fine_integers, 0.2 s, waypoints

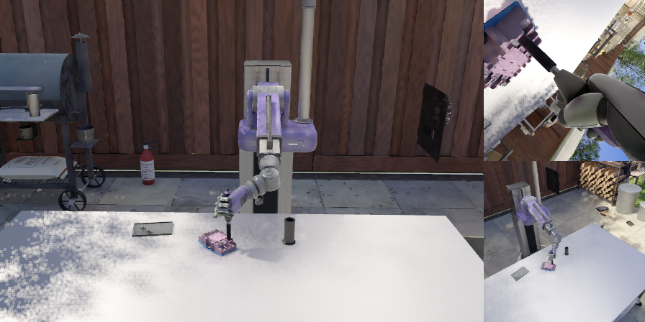R 650 -202 150, -12 -98 -15, 96 -7 -29, 0, tips 37 65 102, 19 31 76, 5 29 74, -8 25 70, -21 27 70. Base. Camera 2134 -53 877, -94 -3 -35, -3 100 0
65031,-20193,14956,12637,15007,-14107,0,3675,6515,10205,1887,3077,7583,539,2882,7381,-827,2541,7027,-2094,2664,7044,0,0,0

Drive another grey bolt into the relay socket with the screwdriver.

65058,-20214,14811,12586,14917,-14184,0,3356,7339,9672,1898,2974,5377,578,2775,6979,-759,2838,5225,-1749,2681,4750,35,-2,-6
